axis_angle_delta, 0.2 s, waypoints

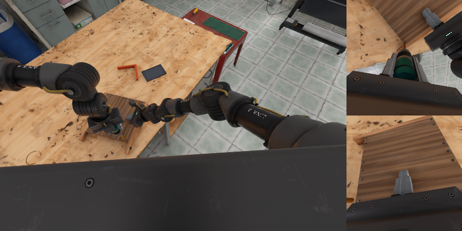R 475 219 47, 25 74 -63, 95 -32 0, 0. L 350 228 195, -1 0 -100, 34 -94 0, 35. Base. Camera 110 -5 791, 44 -3 -90, -6 -100 0

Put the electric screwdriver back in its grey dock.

right position: 0.0 -0.1 -0.8; rotation: -0.93 0.37 0.02 1.1; gripper: 1.4
left position: 0.2 0.2 0.2; rotation: 0.13 -0.92 -0.37 0.9; gripper: 2.0
base: 0.0 0.0 0.0
